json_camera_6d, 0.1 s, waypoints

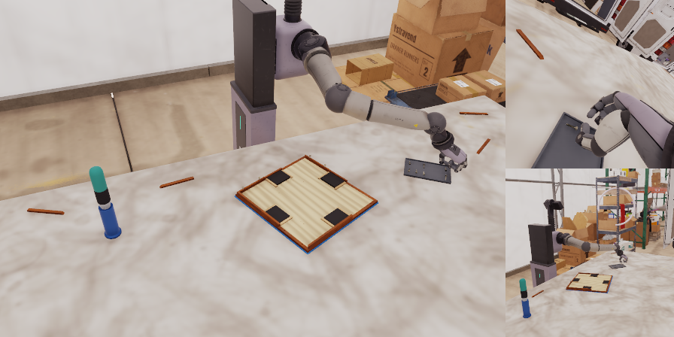R 650 -4 1452, 5 60 80, 87 36 -33, 5, tips 14 27 90, 15 52 92, 6 37 62, -8 34 55. Base. Camera 914, 0 -79 -61
{"arm": {"position": [0.650, -0.004, 1.452], "rotation": [0.489, -0.710, 0.506, 0.871, 0.363, -0.332], "gripper": 0.005, "thumb": [0.014, 0.027, 0.090], "index": [0.015, 0.052, 0.092], "middle": [0.006, 0.037, 0.062], "ring": [-0.008, 0.034, 0.055]}, "base": [0.000, 0.000, 0.000]}

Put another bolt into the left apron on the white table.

{"arm": {"position": [0.649, -0.005, 1.452], "rotation": [0.479, -0.711, 0.514, 0.876, 0.356, -0.324], "gripper": 0.005, "thumb": [0.015, 0.027, 0.090], "index": [0.015, 0.052, 0.092], "middle": [0.005, 0.037, 0.062], "ring": [-0.008, 0.034, 0.054]}, "base": [-0.099, 0.003, -0.002]}
